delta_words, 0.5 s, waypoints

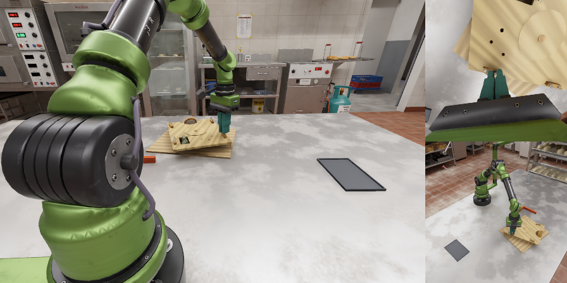R 37 256 647, 0 100 0, -66 0 75, 6. Camera 314, -1 43 90, 100 1 0

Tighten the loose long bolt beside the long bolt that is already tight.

R right 3 near 4 cw 42 open 1
